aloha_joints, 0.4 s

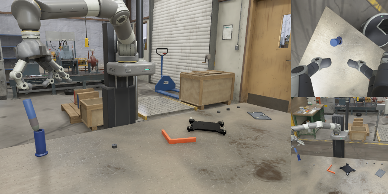R joints 27 63 -62 61 23 98 130, 471 -563 282, 0 2 -100, -52 86 1, 44, tips 0 -35 157, 30 125 157, 0 32 160, -30 124 157. Torso joints 815. Base. Camera 1361 -598 426, -85 48 -22, 49 87 0
[0.468, 1.108, -1.078, 1.072, 0.406, 1.717, 2.277, 0.29, 0.000, -0.035, 0.157, 0.030, 0.125, 0.157, 0.000, 0.032, 0.160, -0.030, 0.124, 0.157, 0.815, 0.000, 0.000, 0.000]

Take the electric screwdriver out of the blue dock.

[0.672, 1.195, -0.992, 0.850, 0.365, 1.886, 2.204, 0.29, 0.000, -0.035, 0.157, 0.030, 0.125, 0.157, 0.000, 0.033, 0.160, -0.030, 0.124, 0.157, 0.815, 0.000, 0.000, 0.000]
